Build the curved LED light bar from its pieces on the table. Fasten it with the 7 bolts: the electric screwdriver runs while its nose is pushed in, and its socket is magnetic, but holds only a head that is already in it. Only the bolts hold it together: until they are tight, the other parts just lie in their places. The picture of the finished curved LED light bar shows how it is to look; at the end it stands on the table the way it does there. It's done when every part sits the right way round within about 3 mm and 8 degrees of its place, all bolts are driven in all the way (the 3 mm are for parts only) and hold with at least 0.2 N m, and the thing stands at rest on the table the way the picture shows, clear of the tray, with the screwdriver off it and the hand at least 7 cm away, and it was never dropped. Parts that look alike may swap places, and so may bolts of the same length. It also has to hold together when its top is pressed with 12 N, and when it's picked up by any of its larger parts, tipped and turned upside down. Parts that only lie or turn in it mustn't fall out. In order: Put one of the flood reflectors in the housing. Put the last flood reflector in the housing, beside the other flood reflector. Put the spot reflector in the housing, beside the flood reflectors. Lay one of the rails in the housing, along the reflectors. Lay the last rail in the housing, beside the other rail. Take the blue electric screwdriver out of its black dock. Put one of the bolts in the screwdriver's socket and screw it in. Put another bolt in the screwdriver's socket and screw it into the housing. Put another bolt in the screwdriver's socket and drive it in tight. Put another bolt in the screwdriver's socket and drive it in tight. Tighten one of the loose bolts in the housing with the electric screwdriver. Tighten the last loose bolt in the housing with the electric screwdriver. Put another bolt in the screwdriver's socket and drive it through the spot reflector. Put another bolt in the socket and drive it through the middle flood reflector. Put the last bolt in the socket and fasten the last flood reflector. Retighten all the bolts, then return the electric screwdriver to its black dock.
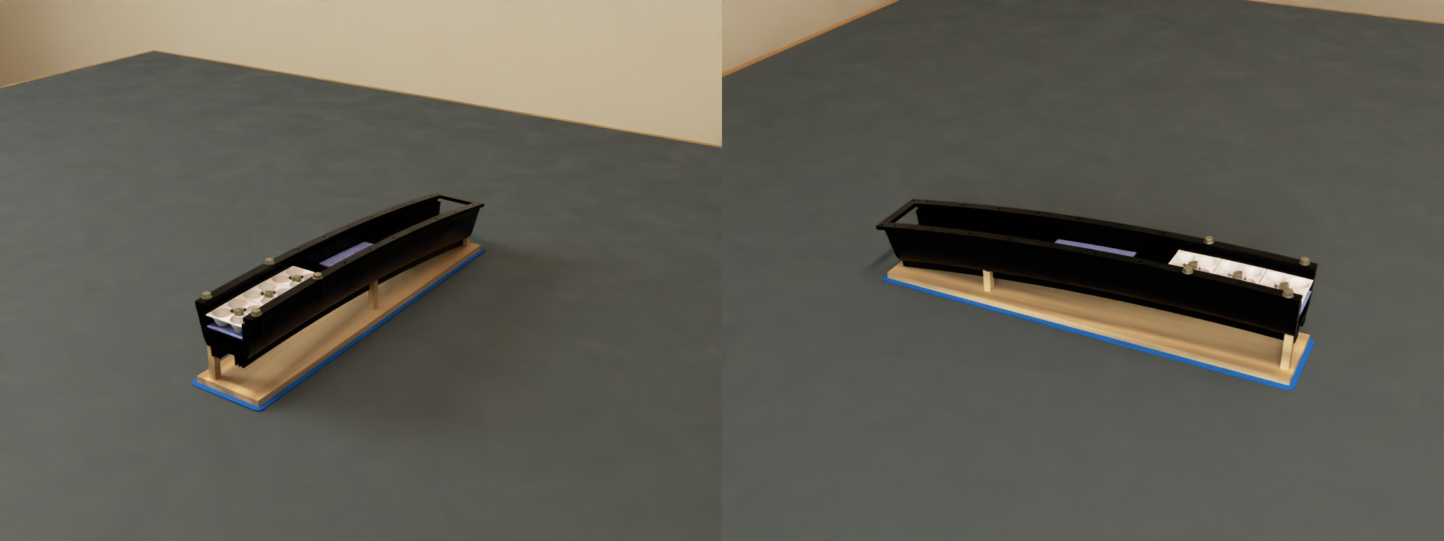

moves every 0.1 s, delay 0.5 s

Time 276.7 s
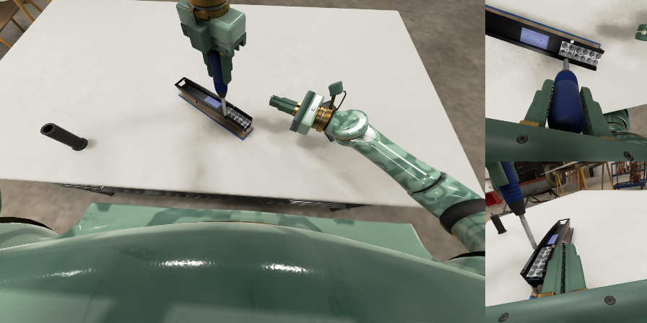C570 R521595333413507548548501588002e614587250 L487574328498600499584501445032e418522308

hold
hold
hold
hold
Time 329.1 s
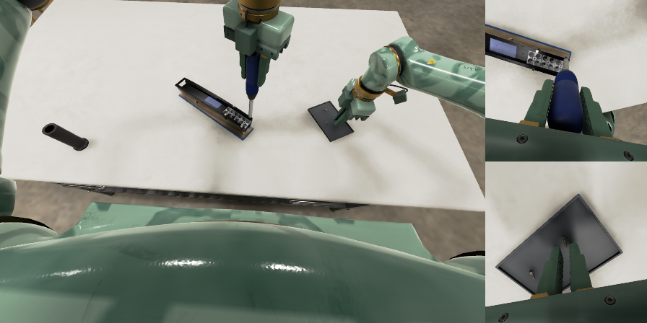C570 R582622330500600499489499401010e622550273 L507574327499600499584500445032e435520311

R500501500499500500497
L500503500
R500501500500500500500
hold
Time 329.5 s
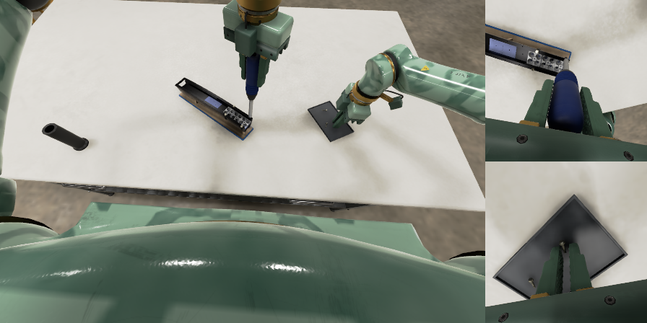C570 R582624330500600500486500401010e622551273 L507575327499600499584500445032e435520311

hold
R500501499500500500495
hold
hold
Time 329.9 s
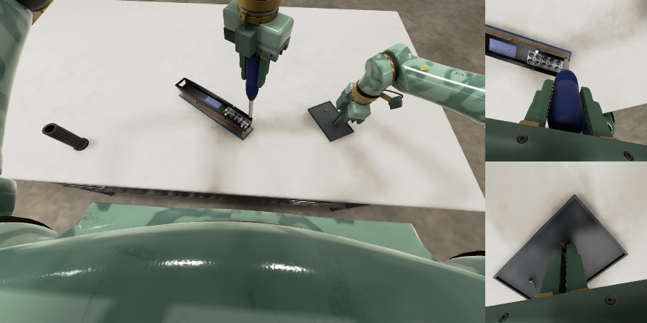C570 R582624330500600499486500401004e622551273 L507575327499600500584501445032e435520311

hold
hold
hold
hold
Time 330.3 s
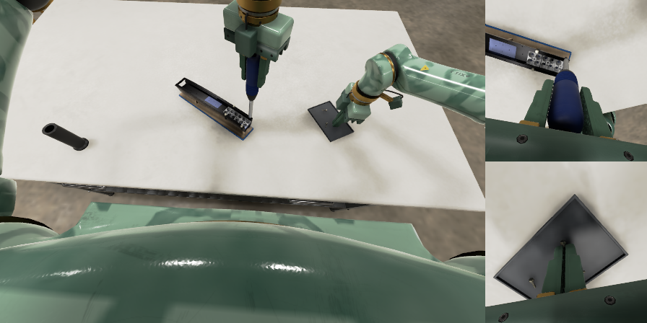C570 R582624330500600500486500401001e622551273 L507575327499600500584501445032e435520311

hold
hold
hold
R500499500
